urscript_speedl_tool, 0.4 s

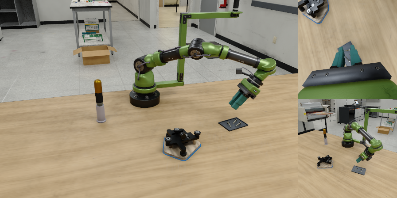R 389 538 1020, -56 82 -5, -8 0 100, 22. Camera 1404, 0 45 89, 100 0 0

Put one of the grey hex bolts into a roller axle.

speedl(in_tool([-0.012, 0.020, 0.018, 0.65, 0.33, -0.79]), a=5)
rq_move(196)
